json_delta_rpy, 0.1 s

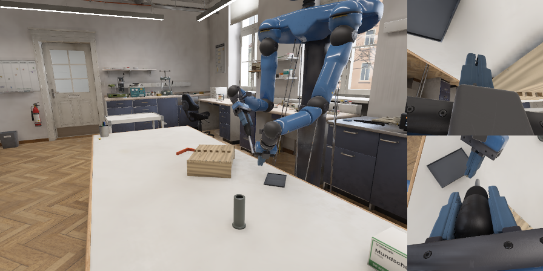R 442 -79 268, 24 65 -72, 95 -1 31, 36. L 482 41 91, -27 -45 -85, 72 -68 13, 2. Base. Camera 1428 722 501, -63 -74 -23, -76 65 -2

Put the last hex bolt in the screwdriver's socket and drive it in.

{"right": {"grip": 0.30}, "left": {"position": {"x": 4.3, "y": -5.6, "z": 6.4}, "rotation": {"roll": -2.3, "pitch": 3.3, "yaw": 4.7}, "grip": 0.00}}
